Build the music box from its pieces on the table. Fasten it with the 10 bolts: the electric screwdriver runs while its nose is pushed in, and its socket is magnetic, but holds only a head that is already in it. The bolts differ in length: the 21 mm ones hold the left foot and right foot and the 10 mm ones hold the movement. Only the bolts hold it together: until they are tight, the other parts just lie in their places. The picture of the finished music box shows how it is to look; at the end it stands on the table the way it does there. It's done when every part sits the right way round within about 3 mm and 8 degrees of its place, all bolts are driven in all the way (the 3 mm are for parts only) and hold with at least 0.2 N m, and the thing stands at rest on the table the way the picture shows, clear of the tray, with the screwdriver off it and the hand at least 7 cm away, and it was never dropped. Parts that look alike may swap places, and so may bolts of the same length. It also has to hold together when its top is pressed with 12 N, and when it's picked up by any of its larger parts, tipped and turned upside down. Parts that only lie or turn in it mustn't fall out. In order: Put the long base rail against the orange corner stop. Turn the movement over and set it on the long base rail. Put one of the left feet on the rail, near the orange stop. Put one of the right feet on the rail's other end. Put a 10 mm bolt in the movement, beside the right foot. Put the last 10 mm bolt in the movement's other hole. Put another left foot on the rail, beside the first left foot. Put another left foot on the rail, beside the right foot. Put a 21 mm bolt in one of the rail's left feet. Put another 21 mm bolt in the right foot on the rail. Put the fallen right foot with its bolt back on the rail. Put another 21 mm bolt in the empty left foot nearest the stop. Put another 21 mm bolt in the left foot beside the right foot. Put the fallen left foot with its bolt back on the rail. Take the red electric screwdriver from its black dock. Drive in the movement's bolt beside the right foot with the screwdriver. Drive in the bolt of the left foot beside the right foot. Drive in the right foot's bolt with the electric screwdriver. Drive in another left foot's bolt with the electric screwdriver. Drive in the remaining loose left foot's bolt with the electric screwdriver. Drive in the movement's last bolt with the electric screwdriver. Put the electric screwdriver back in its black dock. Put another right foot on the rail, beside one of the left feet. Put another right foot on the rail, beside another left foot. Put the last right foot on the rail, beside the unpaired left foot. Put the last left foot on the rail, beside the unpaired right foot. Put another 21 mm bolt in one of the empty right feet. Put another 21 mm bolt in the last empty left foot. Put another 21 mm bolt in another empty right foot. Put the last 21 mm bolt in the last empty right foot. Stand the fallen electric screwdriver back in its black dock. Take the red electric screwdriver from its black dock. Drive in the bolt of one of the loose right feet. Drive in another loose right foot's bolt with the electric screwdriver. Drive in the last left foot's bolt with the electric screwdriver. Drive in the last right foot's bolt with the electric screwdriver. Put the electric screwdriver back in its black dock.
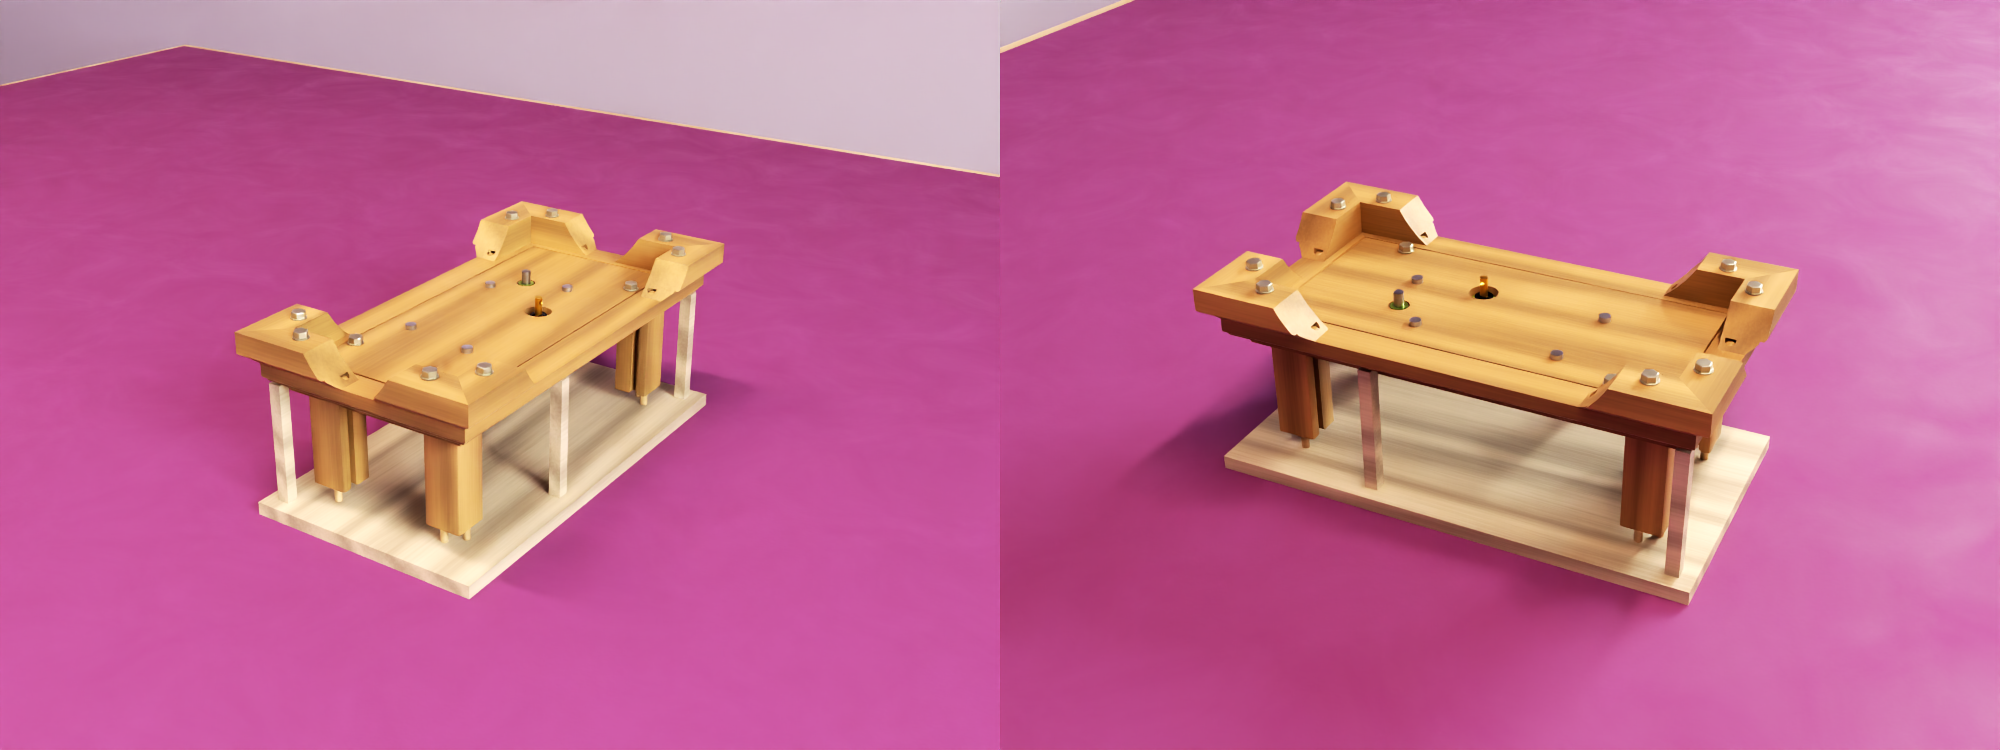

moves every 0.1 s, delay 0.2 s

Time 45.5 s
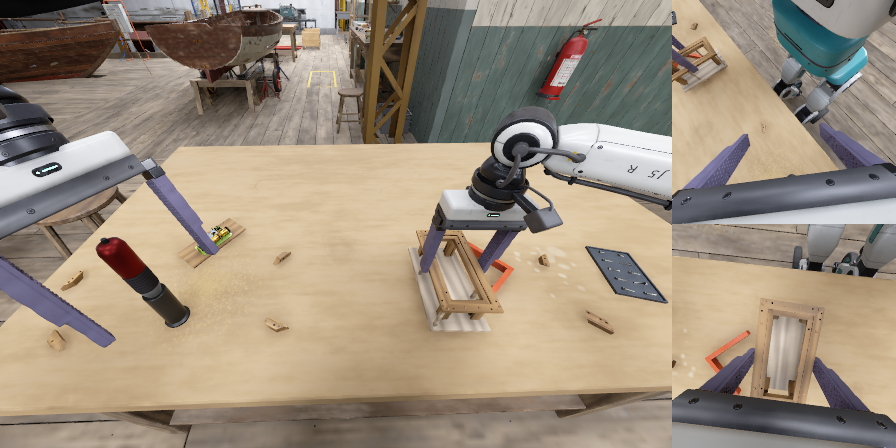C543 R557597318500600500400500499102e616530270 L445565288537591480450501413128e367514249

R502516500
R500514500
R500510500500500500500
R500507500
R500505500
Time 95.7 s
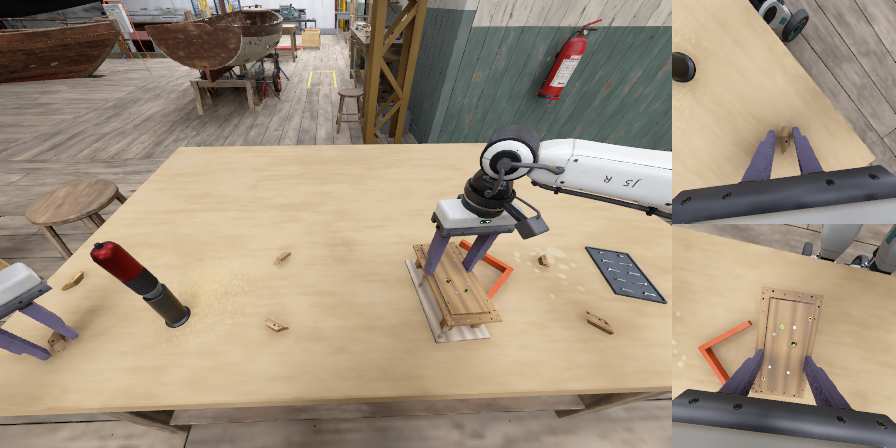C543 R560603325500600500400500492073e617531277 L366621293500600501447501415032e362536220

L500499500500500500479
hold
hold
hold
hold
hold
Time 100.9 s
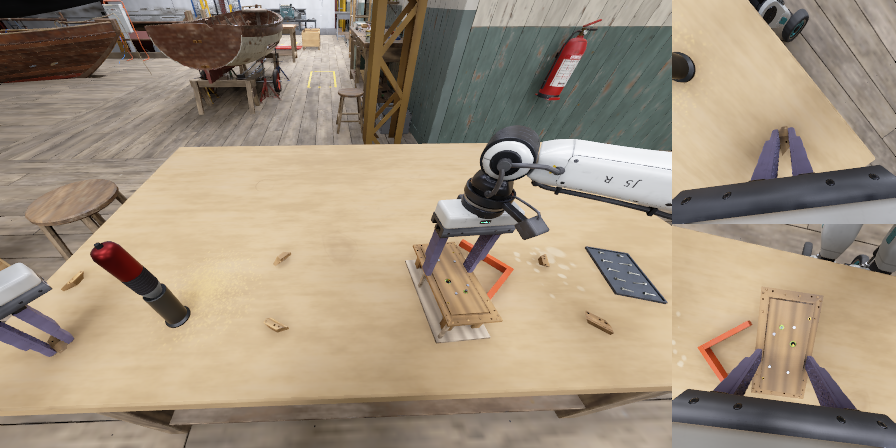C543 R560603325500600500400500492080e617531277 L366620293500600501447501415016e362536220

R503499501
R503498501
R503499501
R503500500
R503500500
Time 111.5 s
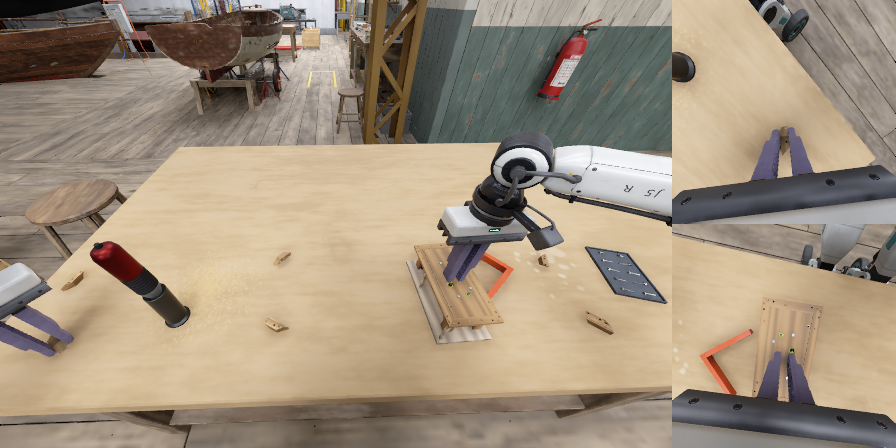C543 R561606322500600500400500493013e619534275 L365623297500600501446501416016e360538224

R500490499 L501485499500499499500
R499484497500500500517e500491499 L504484500501495498500
R496479493 L506485500501491497500
R491476486499501500500 L510487500502488496500
R487475478499503500500 L515489500502485494500
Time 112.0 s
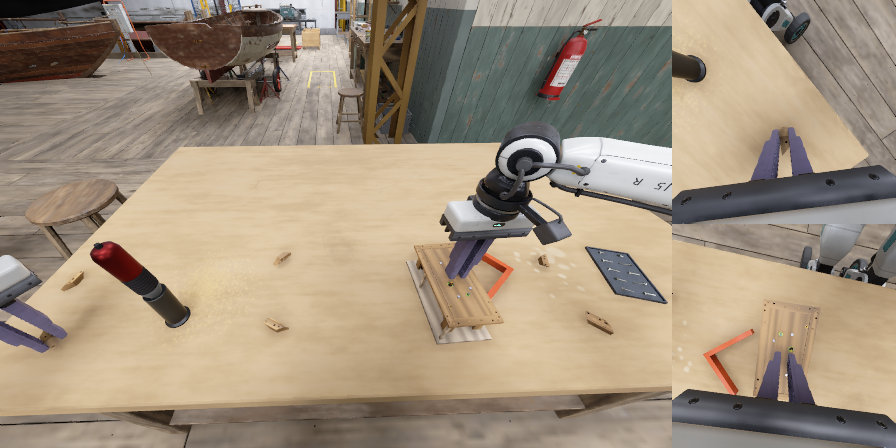C543 R560600321500600501400500493013e619531274 L366616297502600502451502413016e360537222

R484476474500503500500 L520488501502484493500
R484480472500502500500 L524486501502483493500e501502491
R486485477499502500500e497490500 L529483500502483493500
R490490484 L533480500501483493500
R494494491 L537478500501484492500
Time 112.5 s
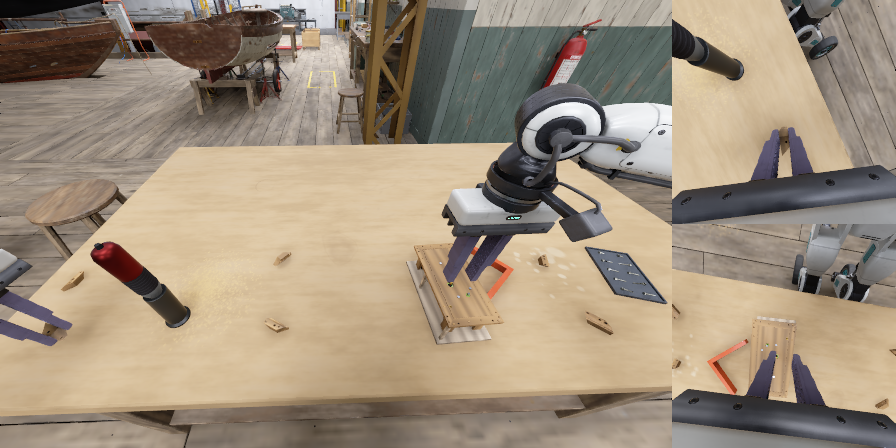C543 R552588309500600501400500497030e619526273 L376609297512599508479510403016e361537217

R498498496 L541476500500484492500
L544474499500484492500
L545473499500485492500
L545474499500486492500
L545474499499487493500
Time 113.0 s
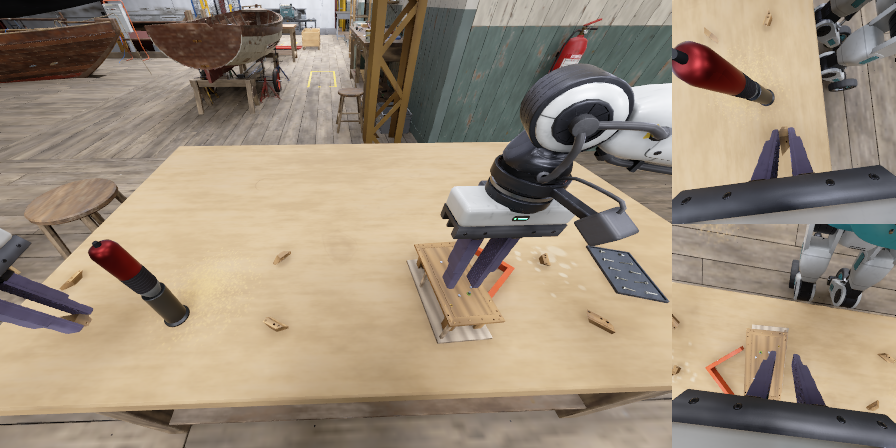C543 R549582301500600500400500499030e616521268 L396593293522597514510512401016e358533213

L545473499499488493500
L545473499499489493500
L545473499499490493500
L545473500499490493500e501497528
L543473500499490494500
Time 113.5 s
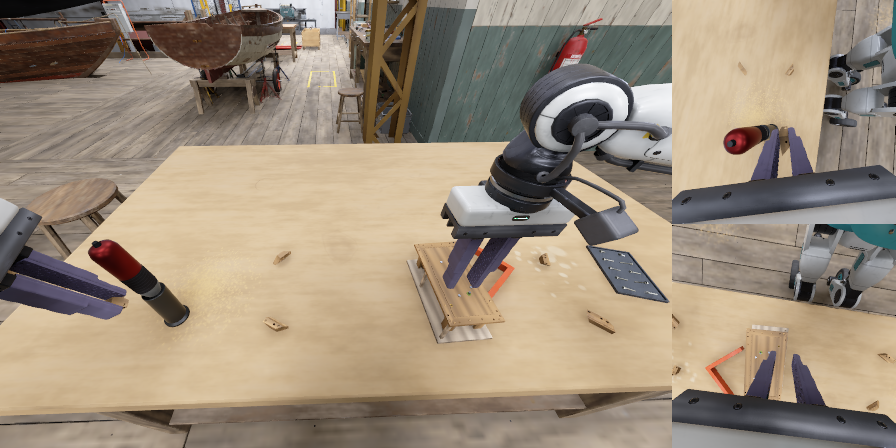C543 R549583301500600500400500499030e616521268 L421578292529594519534508406016e358534223

L541474500499491494500e504494533
Re500503500 L534480500499493495500
L523486500499495496500e504494520
Re500503500 L513492500
Le501496502
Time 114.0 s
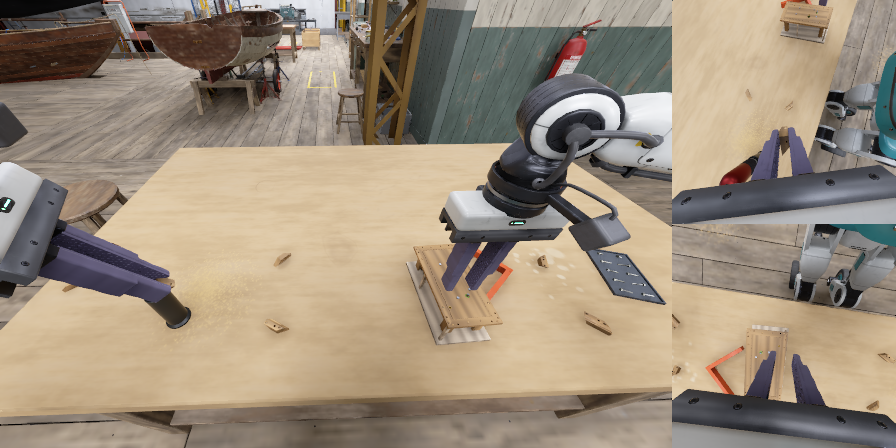C543 R550587305500600500400500498030e618525274 L443569295534591522550502413016e363536242

hold
hold
hold
L500500500 B500500499
R502500499500501500500 L502500501 B500500492
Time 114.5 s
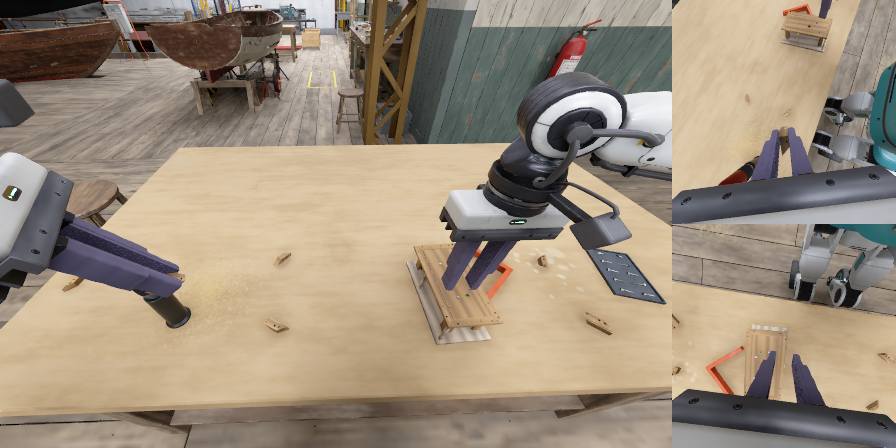C543 R551584304500600500400500497030e619522272 L446565292535591523552501415016e364532239

R507500496500503500500 L506500503500502500500 B500500479
R514500493500504500500 L512500507500504500500 B500500463
R518500490500505500500 L517499510500505500500 B500500449
R519500489500506500500 L518500510500506500500 B500500440
R516500489500505500500 L516500509500505500500 B500500434
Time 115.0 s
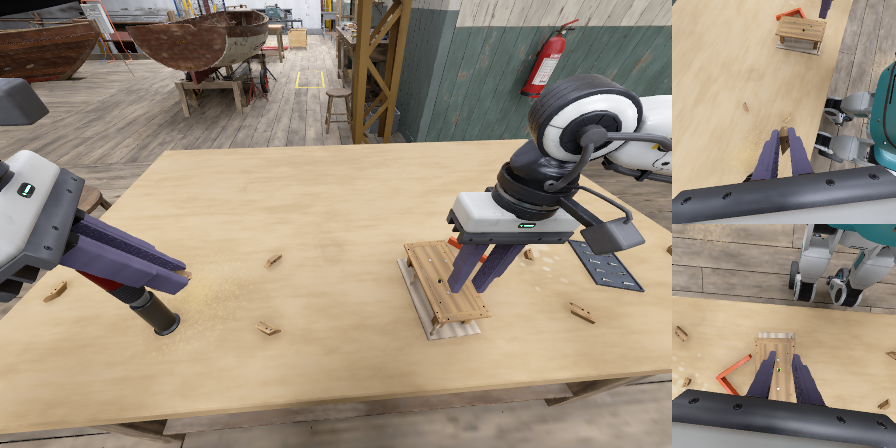C543 R559585302500600500400500505030e627525263 L453566298537591520546501411016e369533255

R512500492500504500500 L512500506500504500500e506496513 B500500430
R507500495 L507500503 B500500431
B500500436
R497499502 L497499499501499500500 B500500444
R492500505499498500500 L492500497501498500500 B500500455
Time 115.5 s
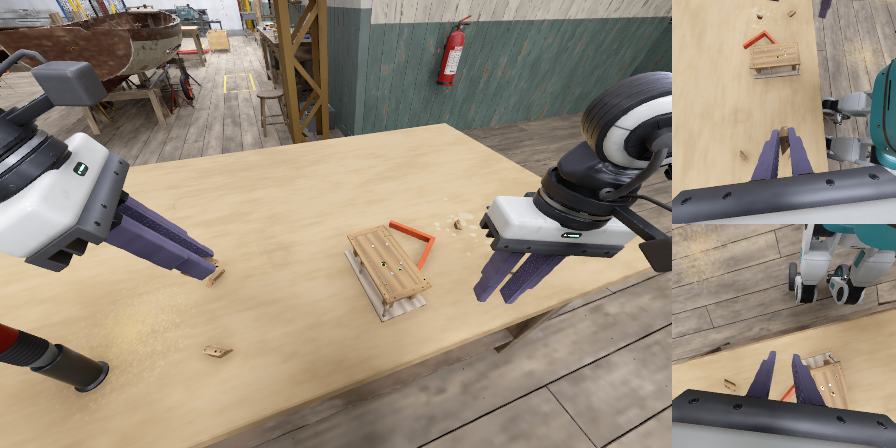C543 R567585297500600500401500513030e632527256 L462566302538591517538501408016e374532264

R488500508500496500500 L488500494500496499500 B500500469
R484500510500495499500e488492518 L484500491500495499500 B500500484
R481500511500494499500 L482500490500494500500
R482500511500494500500 L483501490500495500500
R487501508500496500500 L489501493499496500500
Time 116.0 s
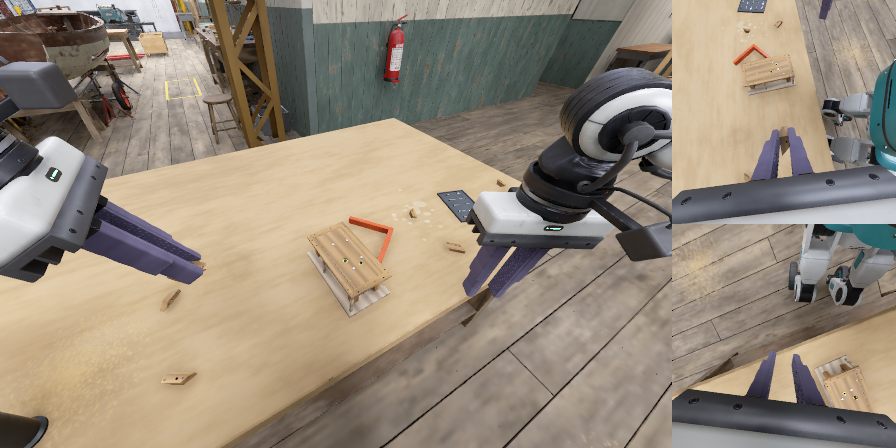C543 R557584304500600500400501503030e623524272 L452565298537590521547502412016e367532247

R493500504 L495499496
L498499499
hold
hold
hold
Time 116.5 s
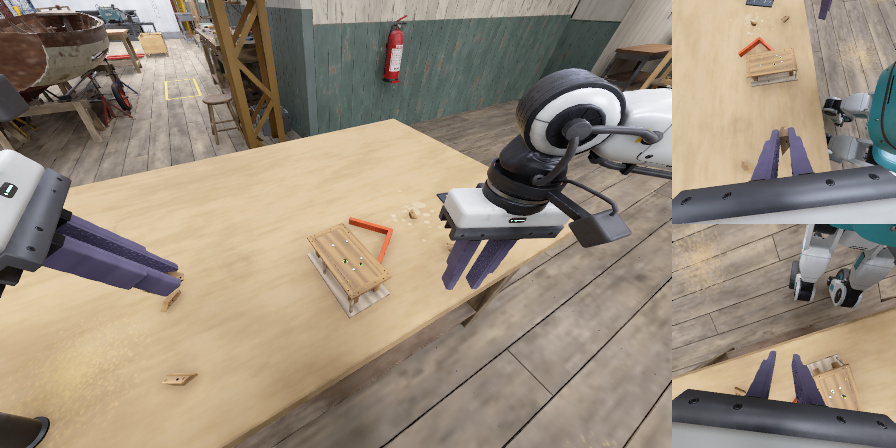C543 R552584309501600500400501496030e620523279 L447565296535591523553501415016e366532242

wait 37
L501501501
L504503506499500501500
L508507512499500502500
L514511520498500504500
L519515527497500505500
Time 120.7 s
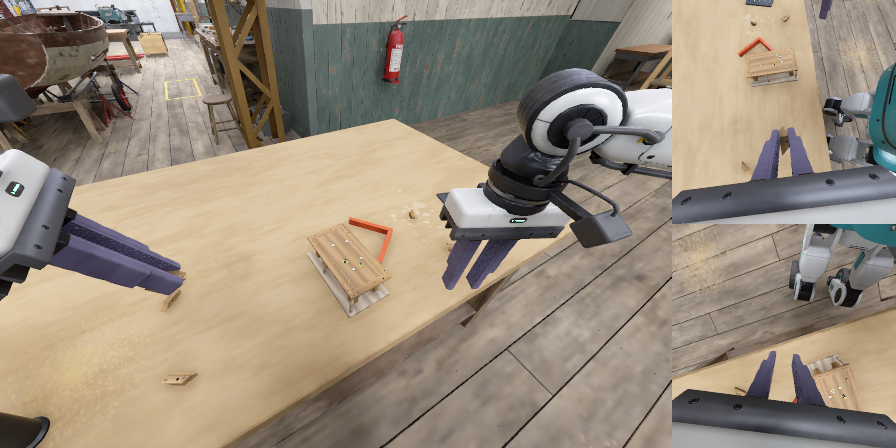C543 R552584309501600500400501497030e620523279 L449566298535591522553501415016e367532247

L522517532497500506500
L524518534498500506500
L525518535498500506500
L524518536497500506500
L524518536497500506500e536498537
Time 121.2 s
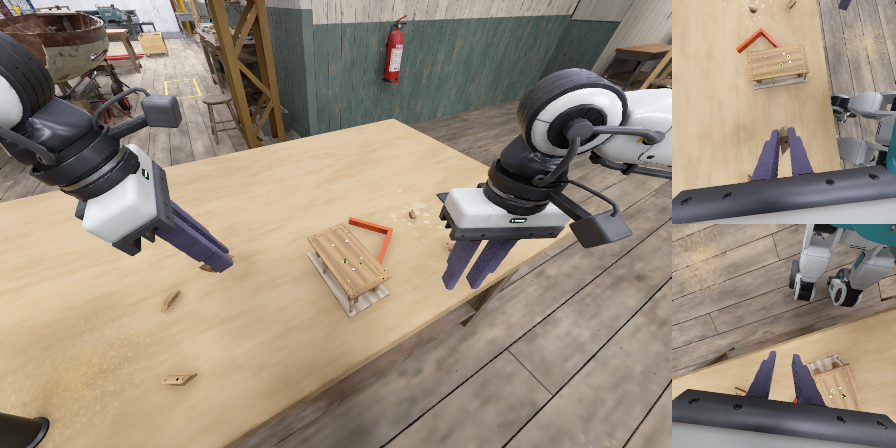C543 R552584309501600500400501497030e620523279 L460574314525595516552501415016e381532273

L524519536498500506500
L524518536498500506500
L524518536497500506500
L525518536497500506500
L525518535498500506500
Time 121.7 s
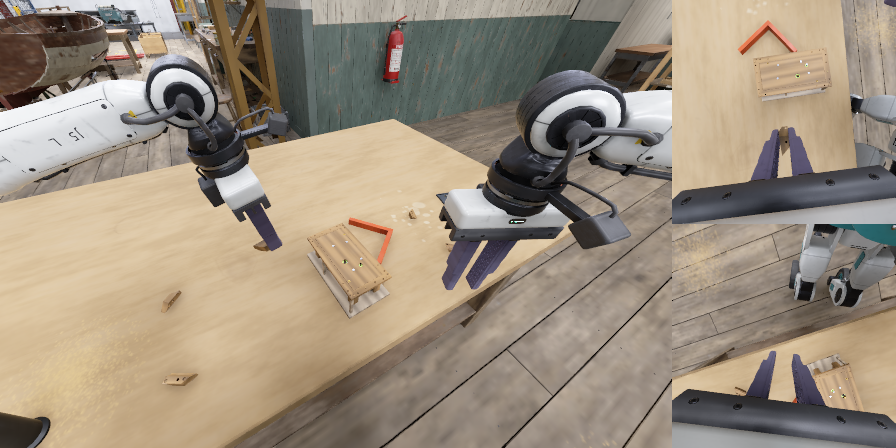C543 R552584309501600500400501497030e620523279 L473585334514599509552500415016e403532292

L524517535498500506500
L523517534498500505500
L521518530498500504500
L516517524499501504500
L510515516
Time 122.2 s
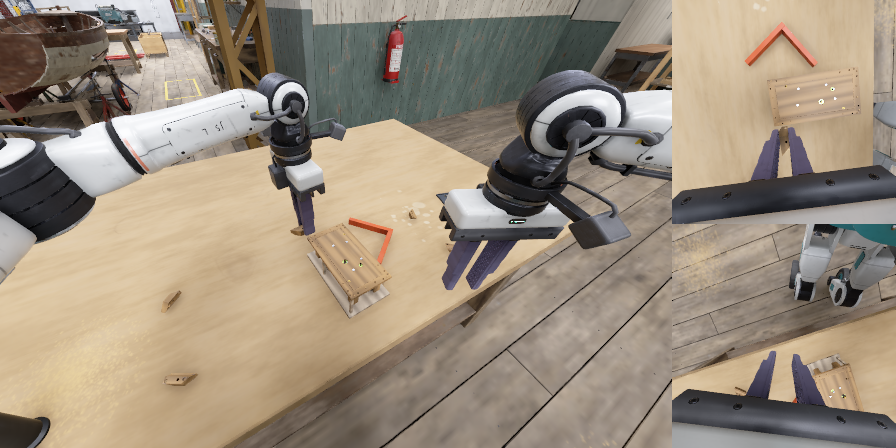C543 R552584309501600500400501497030e620523279 L486595352503600501552500415016e432534301

L505513509501500501500
L501509504
L499506501
hold
hold
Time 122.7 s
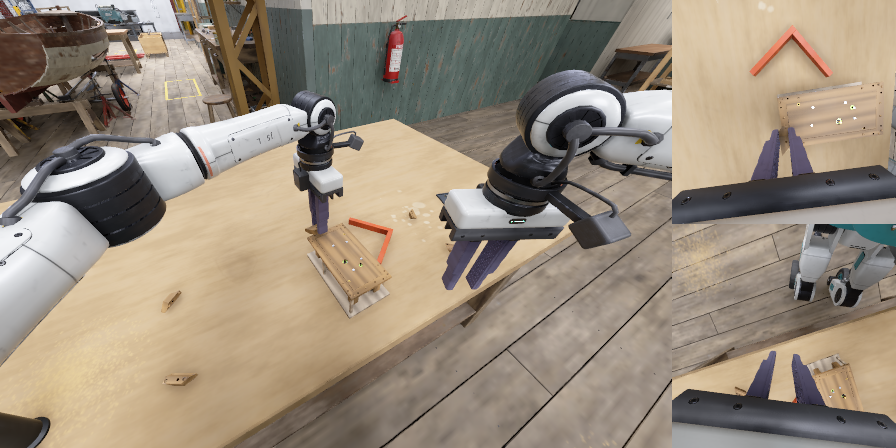C543 R552584309501600500400501497030e620523279 L490602358499600501552501414016e441536302

hold
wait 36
L499501500
L498501499
L497501498
L498501499500499500500
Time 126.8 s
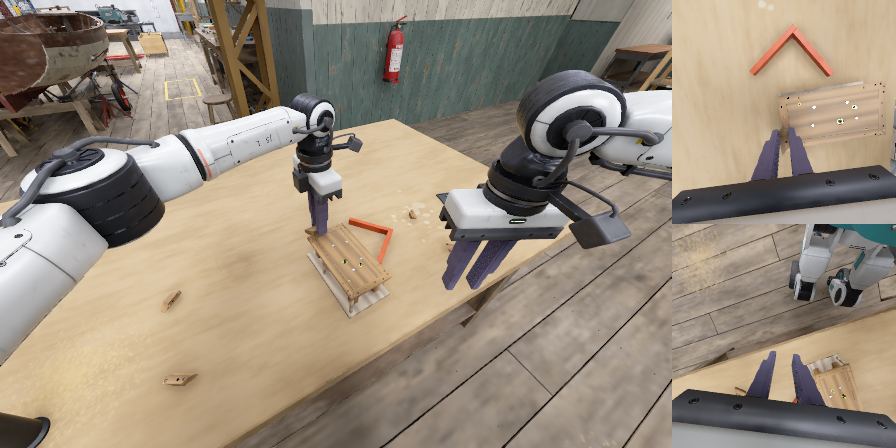C543 R552584309501600500400501497030e620523279 L489602358499600501552501414016e440537302

L499501499
L499502500
L499502500
L499502500
L499501499
